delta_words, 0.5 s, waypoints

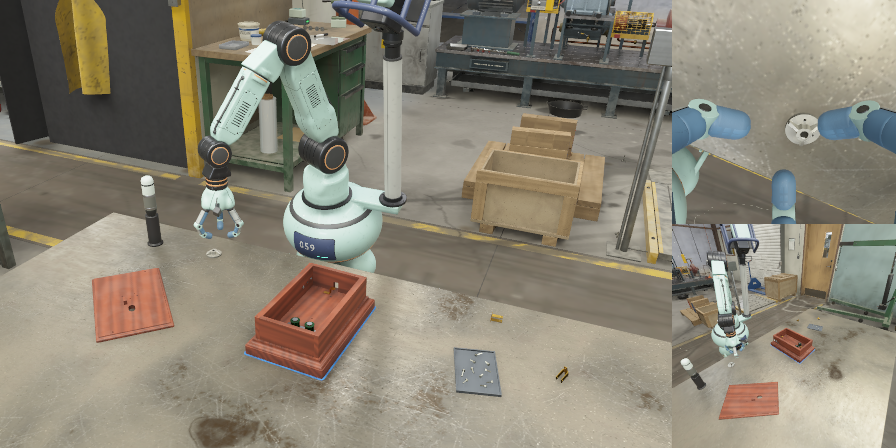R -319 814 1528, -1 100 0, -93 -1 36, 50, tips 0 -33 135, 29 17 134, -28 16 134. Base. Camera 907, 1 45 89, 100 -2 0

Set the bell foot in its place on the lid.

R left 30 down 62 away 45 cw 5 tipright 1 open 1t500500500i500500500m500500500
